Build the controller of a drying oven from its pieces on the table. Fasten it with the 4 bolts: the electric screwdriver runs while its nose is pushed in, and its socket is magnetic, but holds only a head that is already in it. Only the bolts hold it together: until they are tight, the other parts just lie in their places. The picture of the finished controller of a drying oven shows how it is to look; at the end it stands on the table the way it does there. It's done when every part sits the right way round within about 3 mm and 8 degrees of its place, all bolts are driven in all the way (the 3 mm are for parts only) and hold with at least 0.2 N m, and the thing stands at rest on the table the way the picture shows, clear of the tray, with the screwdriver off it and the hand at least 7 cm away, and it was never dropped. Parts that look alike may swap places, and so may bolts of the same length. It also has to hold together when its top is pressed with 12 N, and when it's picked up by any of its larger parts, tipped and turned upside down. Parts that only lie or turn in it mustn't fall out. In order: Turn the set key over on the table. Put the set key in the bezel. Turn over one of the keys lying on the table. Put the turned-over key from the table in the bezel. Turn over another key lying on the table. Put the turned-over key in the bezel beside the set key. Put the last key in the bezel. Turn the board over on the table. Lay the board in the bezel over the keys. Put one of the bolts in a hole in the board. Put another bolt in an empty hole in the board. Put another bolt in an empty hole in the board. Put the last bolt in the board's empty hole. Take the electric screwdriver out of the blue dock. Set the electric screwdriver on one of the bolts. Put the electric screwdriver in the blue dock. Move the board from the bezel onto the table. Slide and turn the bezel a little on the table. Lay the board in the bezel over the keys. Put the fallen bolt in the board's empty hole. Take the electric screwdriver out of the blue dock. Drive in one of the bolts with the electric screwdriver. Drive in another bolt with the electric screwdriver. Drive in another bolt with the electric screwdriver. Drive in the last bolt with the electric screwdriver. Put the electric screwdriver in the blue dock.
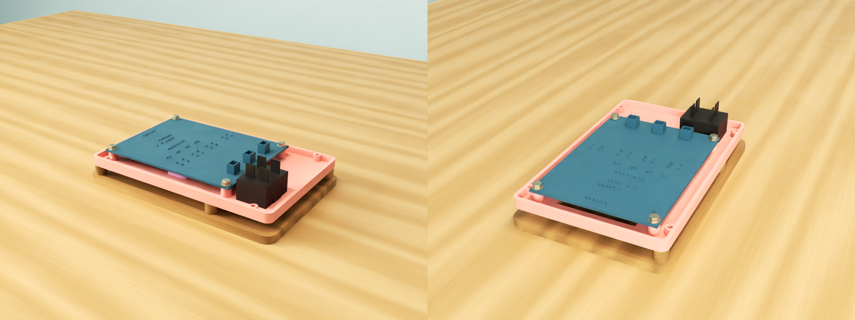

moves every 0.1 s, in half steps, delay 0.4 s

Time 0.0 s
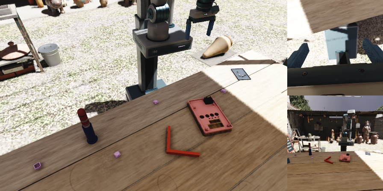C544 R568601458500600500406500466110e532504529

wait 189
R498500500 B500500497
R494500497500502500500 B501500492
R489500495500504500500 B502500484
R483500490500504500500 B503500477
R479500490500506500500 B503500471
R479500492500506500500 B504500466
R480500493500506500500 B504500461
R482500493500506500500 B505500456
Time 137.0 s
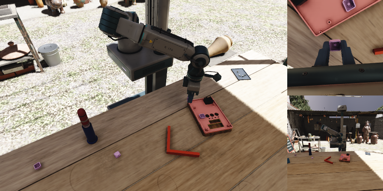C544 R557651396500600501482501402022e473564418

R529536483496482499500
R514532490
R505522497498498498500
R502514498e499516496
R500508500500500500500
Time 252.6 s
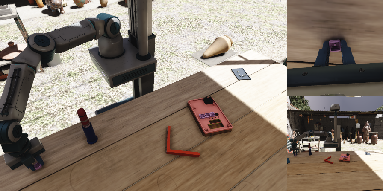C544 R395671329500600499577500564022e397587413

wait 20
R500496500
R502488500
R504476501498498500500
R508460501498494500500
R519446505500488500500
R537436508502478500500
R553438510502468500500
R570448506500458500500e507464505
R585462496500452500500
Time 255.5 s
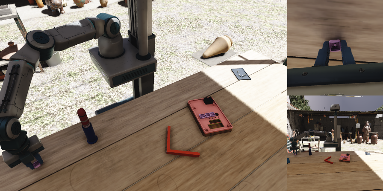C544 R396666329500600498576501565022e397583414

R597478486500448500500
R604492481500446500500
R604500479500446500500e545512468
R604502481500446498500
R606504483500444498500
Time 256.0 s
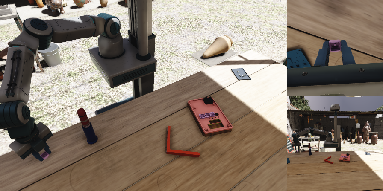C544 R414651329500600499547501588022e402572413

R607502488500442500500
R608500494500442500500e552512475
R605500499498440500500
R603500503498440500500
R604496507500438500500
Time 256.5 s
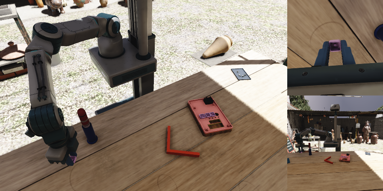C544 R439651325501600499503501600022e412575407

R605496512500438500500e553512484
R605498516500438500500
R605498517500438498500
R604498519500436498500
R601502525500436500500e554510488
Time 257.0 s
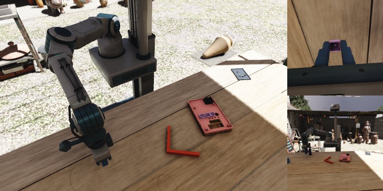C544 R470651325501600499444501583022e429577400

R601500531500436500500
R600498533500438500500
R600498537500438500500e557508496
R599498541500436500500
R597498545500436500500
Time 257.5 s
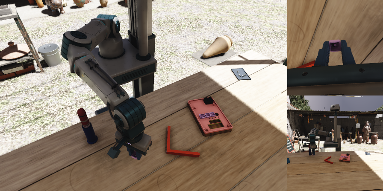C544 R498651330501600500407501537022e444579397

R594498548500438500500e554506502
R593500552500438500500
R593502556500438500500
R592500558500438500500e558508507
R590500560500440498500
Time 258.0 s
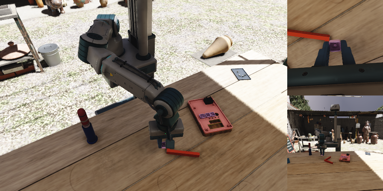C544 R524650340501600501402501479022e459580397

R586500561500442498500
R581500569500442500500e555506514
R578500574500442500500
R575500578500444500500
R573498580500446500500e552502516
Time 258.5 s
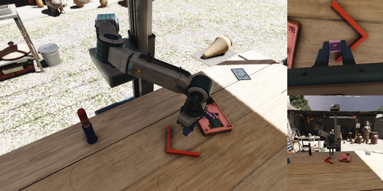C544 R549651355500600501429501430022e474582399

R571502579500446500500
R570508573500446500500
R574518561500448500500
R572526547500454500500e568532530
R558536529500464500500
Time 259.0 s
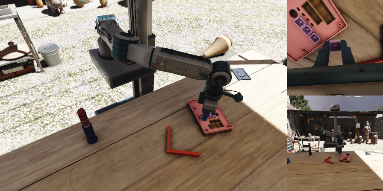C544 R570651375499600501474501403022e488583404

R540538516500476498500
R519534507500486498500
R506526501
R500518500
R500510502
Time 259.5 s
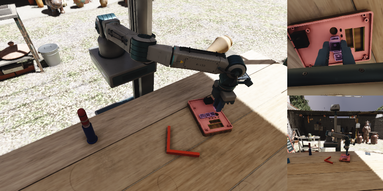C544 R586656388498600501513501401022e502588410

hold
R500500500
hold
hold
hold
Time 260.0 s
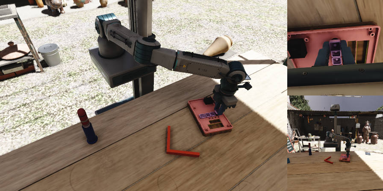C544 R589663388499600501519501402022e505592412

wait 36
R500502500498500502500
R498506500
R498508502
R498508500
R500510500
R500510500
R500508500
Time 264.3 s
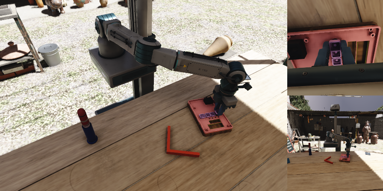C544 R589664388498600500519500402022e505592412

R500508500
R500508500
hold
hold
R500502500
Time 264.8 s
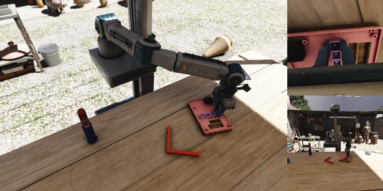C544 R589666388498600500519500402022e505593412

hold
hold
hold
R500502500500498500514
R500502500500498500508
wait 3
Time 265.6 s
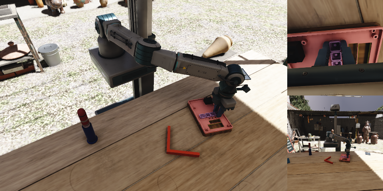C544 R589666388498600500519500402022e505593412

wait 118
R500494500
R500486500
R498470500
R498458500
R498448500e496478499
R500446500
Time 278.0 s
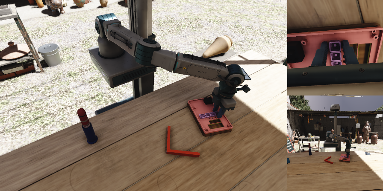C544 R589666388498600500520500402030e505593412

R500456500
R500466500
R500484502
R500494500
hold
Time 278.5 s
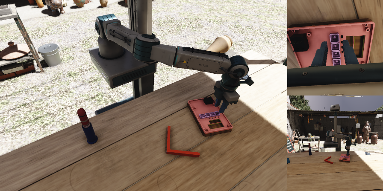C544 R589654388499600500520500402030e504587412

hold
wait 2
B501500500
B506500500
B514500500
B524500501
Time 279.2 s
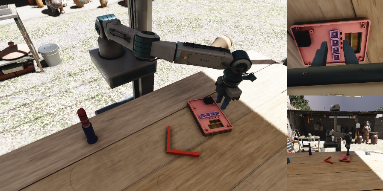C544 R589651388498600500520500402030e504585412

R498498500 B533500501
R500498502 B541500502
B548500502
R502500502 B554500503
B560500503
